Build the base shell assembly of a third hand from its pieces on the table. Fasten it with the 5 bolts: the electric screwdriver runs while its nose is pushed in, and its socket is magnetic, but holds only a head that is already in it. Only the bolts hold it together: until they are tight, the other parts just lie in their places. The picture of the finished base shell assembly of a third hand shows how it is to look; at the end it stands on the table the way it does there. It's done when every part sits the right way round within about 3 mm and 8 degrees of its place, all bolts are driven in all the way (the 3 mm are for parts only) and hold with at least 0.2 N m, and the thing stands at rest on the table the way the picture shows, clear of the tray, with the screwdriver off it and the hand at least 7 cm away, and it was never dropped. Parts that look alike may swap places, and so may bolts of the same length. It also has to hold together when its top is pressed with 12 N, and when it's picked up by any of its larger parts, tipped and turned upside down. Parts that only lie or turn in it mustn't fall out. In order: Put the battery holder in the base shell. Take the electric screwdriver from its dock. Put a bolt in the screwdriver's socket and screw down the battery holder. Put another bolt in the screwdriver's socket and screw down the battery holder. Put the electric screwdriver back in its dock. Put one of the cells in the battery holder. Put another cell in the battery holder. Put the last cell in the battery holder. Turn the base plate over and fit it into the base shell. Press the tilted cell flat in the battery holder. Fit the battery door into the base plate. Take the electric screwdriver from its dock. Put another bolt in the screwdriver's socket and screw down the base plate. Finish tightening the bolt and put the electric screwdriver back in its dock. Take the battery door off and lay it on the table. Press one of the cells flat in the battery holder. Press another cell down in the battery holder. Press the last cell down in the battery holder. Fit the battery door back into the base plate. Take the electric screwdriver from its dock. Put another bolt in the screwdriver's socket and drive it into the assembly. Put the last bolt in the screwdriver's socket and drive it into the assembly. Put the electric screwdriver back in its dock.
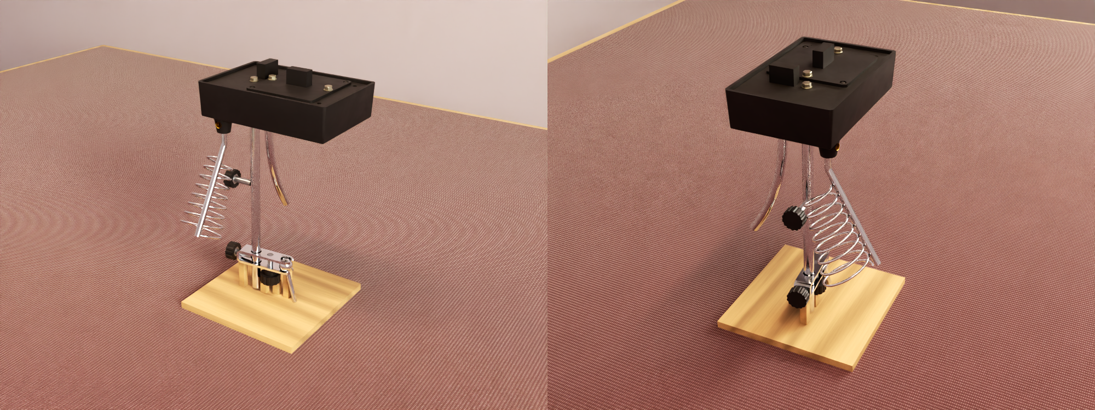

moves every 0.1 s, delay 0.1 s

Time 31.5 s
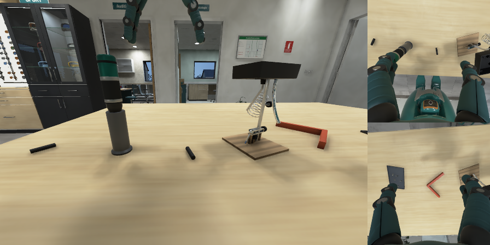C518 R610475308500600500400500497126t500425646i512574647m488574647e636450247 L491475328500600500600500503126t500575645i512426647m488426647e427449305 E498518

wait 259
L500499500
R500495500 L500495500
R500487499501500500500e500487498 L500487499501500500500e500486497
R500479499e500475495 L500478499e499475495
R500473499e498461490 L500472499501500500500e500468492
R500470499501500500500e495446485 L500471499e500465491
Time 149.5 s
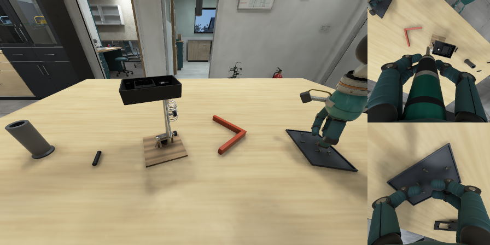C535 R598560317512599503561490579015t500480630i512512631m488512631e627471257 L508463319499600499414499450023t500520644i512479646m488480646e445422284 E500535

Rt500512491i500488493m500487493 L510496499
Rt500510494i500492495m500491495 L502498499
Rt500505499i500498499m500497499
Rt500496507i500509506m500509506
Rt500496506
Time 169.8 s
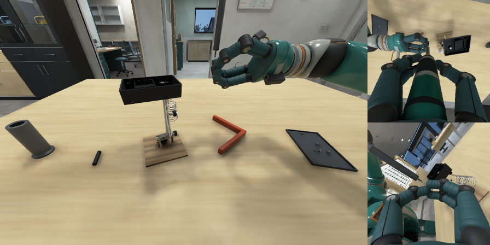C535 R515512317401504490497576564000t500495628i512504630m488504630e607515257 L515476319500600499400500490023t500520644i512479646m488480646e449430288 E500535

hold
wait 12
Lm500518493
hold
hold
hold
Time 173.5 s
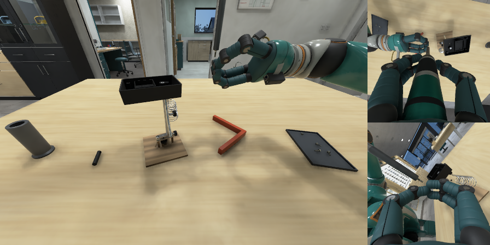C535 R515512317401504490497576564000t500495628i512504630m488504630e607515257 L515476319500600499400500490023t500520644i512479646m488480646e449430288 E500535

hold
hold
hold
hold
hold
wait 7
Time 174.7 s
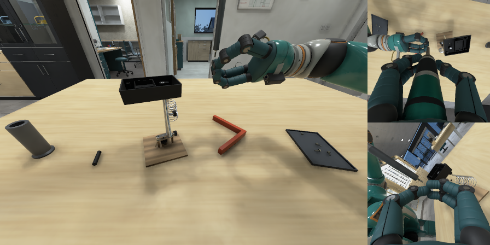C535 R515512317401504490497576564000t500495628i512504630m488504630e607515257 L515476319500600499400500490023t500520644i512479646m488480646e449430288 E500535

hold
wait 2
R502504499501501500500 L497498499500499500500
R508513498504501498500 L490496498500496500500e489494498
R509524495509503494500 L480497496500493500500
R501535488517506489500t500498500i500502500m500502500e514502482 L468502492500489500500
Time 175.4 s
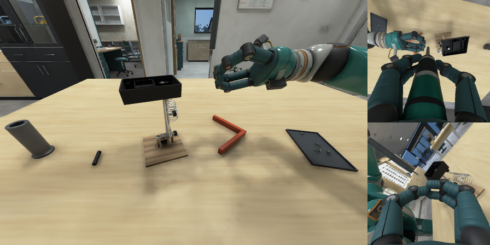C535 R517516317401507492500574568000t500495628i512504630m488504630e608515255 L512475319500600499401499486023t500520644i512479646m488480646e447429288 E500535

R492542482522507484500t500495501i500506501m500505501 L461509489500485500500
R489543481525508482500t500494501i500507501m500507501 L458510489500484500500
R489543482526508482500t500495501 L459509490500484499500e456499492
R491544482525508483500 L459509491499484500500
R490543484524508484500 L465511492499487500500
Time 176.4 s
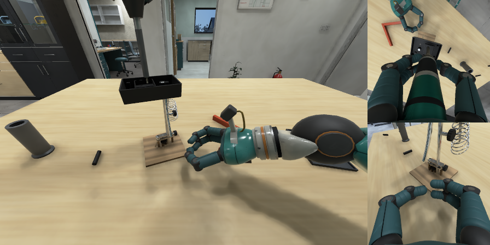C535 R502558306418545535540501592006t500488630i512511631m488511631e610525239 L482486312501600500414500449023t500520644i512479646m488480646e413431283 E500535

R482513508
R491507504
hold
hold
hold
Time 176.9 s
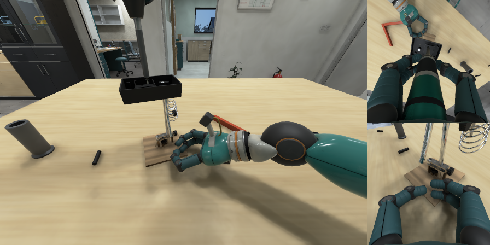C535 R495563309418545536540500592006t500488630i512511631m488511631e601530242 L482486312501600500414500450023t500520644i512479646m488480646e413431283 E500535

hold
hold
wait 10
R500502500
R500505500
R500506499 Lt500477490
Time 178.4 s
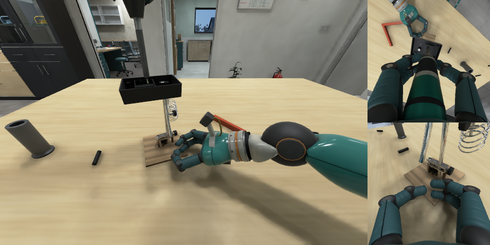C535 R495563309418546536540500592006t500488630i512511631m488511631e601530241 L482486312501600500414500450023t500520644i512479646m488480646e413431283 E500535

R500508499m500501500
R500510499
R501511498
R501511497499499499500
Rm500503503
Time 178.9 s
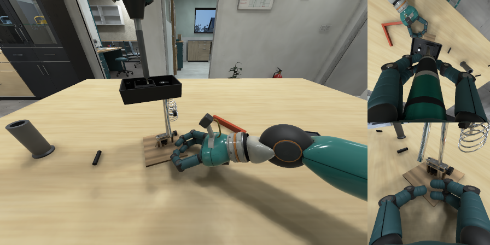C535 R495564310418544537540499591005t500488630i512511631m488509628e601530242 L482486312501600500414500450023t500520644i512479646m488480646e413431283 E500535

R502511497498500499500m500503504
hold
Rm500503505
R501512497m500504505e496505494
hold
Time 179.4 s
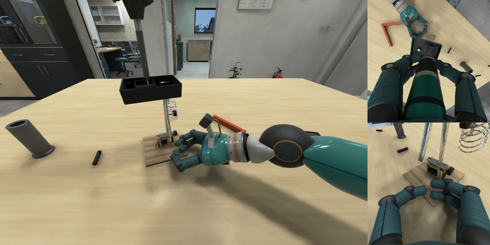C535 R495564310418544537540498592005t500488630i512511631m488510628e601530242 L482487312501600499414500450023t500520644i512479646m488480646e413431283 E500535

Rm500505506
Rm500505506
hold
Rm500506507
hold
Rm500507507
hold
Rm500508507
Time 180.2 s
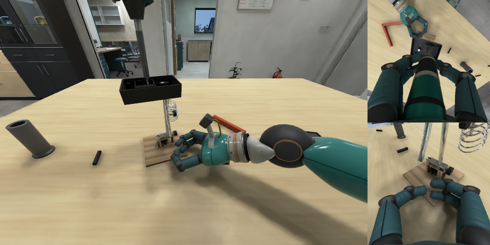C535 R495564310418544537540498592005t500488630i512511631m488509629e600531241 L482487312501600500414500450023t500520644i512479646m488480646e413431283 E500535

hold
Rm500509508
hold
hold
Rm500510508
hold
hold
Rm500511508
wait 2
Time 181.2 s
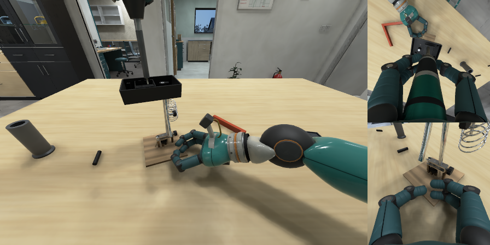C535 R495564310418544537540498592005t500488630i512511631m488510630e600531241 L482486312501600500414500450023t500520644i512479646m488480646e413431283 E500535

Rm500512508
hold
hold
Rm500512508
hold
Rm500513509
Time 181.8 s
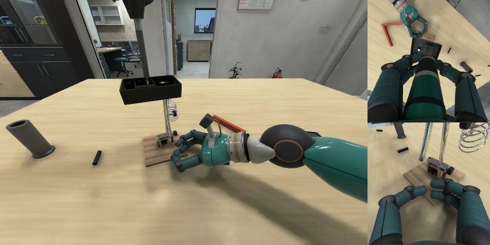C535 R495564310418544537540498592006t500488630i512511631m488510630e600531241 L482486312501600500414500450023t500520644i512479646m488480646e413431283 E500535

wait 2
L500501502
Rm500514509 L500504502
L500506502
L500505502
R500512499 L500503502m500519492
hold
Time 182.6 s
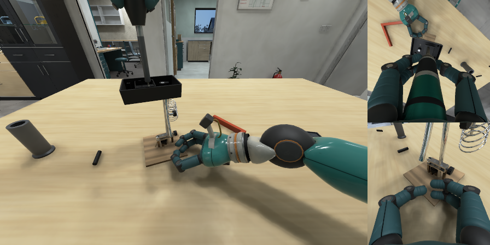C535 R495564310418544537540498592006t500488630i512511631m488510630e600531241 L482488312501600500414500450023t500520644i512479646m488480646e413432284 E500535

Li500522491m500519493
Rm500515509
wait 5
Rm500515509
hold
hold
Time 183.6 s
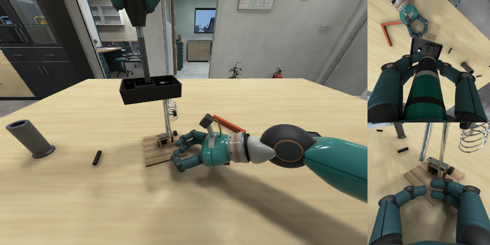C535 R495564310418545537540498592006t500488630i512511631m488511630e600531241 L482489312501600500414500450023t500520644i512479646m488480646e413432284 E500535

Rm500516509
Lt500476489
hold
hold
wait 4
Rm500516509
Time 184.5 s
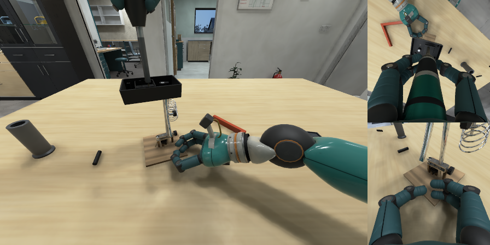C535 R495564310418545537540499592006t500488630i512511631m488511630e600531241 L482489312501600500414500450023t500520644i512479646m488480646e413432284 E500535

L499501502
L499502502
hold
L500502501
hold
L500502502
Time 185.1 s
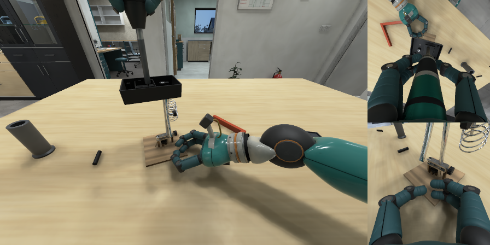C535 R495564310418545537540499592006t500488630i512511631m488511630e600531241 L482489312501600500414500450023t500520644i512479646m488480646e413432284 E500535

hold
L500502502
hold
hold
hold
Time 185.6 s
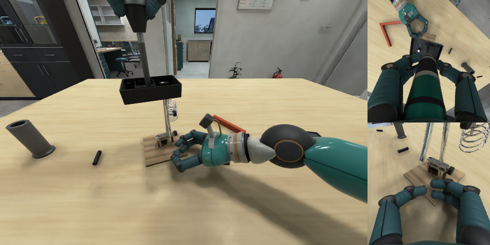C535 R495564310418545537540499592006t500488630i512511631m488511630e600531241 L482491312501600500414500450023t500520644i512479646m488480646e413433284 E500535

hold
Le499521507
hold
hold
Rm500516510
hold
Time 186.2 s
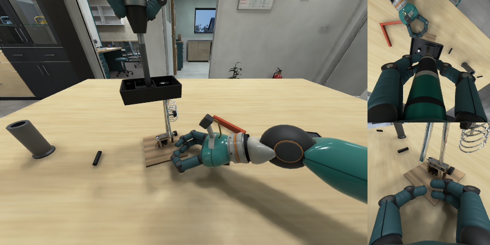C535 R495564310418545537540499592006t500488630i512511631m488511630e600531241 L482491312501600500414500450023t500520644i512479646m488480646e412439286 E500535

hold
Rm500516509
hold
hold
hold
Rm500515509
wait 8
Rm500514509
L500501501
hold
L500502501
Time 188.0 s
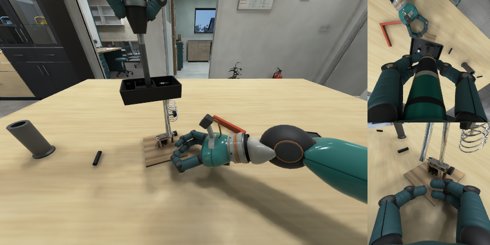C535 R495564310418545537540499592006t500488630i512511631m488511631e600531241 L482491312501600500414500450023t500520644i512479646m488480646e412439286 E500535

hold
L500502501
Rm500514508
hold
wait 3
Le500516505
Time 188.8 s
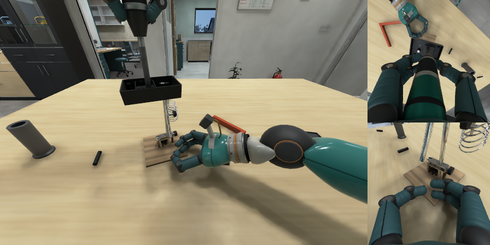C535 R495564310418545537540499592006t500488630i512511631m488511631e600531241 L482492312501600500414500450023t500520644i512479646m488480646e412439286 E500535

hold
L499502502
hold
hold
hold
hold
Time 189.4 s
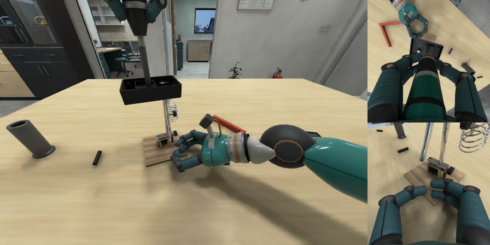C535 R495564310418545537540498592006t500488630i512511631m488511631e600531241 L482492312501600500414501450023t500520644i512479646m488480646e412443287 E500535

hold
hold
hold
Rm500513508
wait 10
Lm500519492
Le501504502
hold
hold
R501512499
hold
hold
Rm500512507
hold
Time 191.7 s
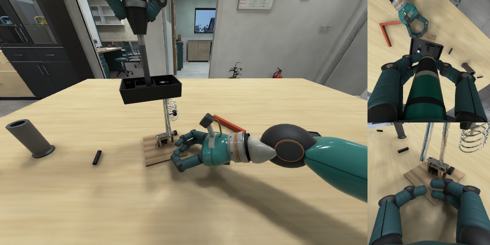C535 R495563310418544537540498592006t500488630i512511631m488511631e600531241 L482491312501600500414501450023t500520644i512479646m488481646e412444288 E500535

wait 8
Rm500511507
hold
hold
hold
hold
hold
hold
hold
L500502502
L500504502
Rm500511506 L499506502
L499506502
Rm500510506
Rm500508506 Lt500476488i500521492m500518493
L500504501
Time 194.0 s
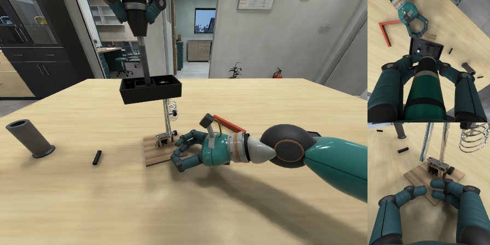C535 R495563310418544537540498592007t500488630i512511631m488512631e600531241 L482492312501600500414501450020t500518644i512480645m488483645e412444288 E500535

L500504501
hold
Rm500508506
Rm500508505
hold
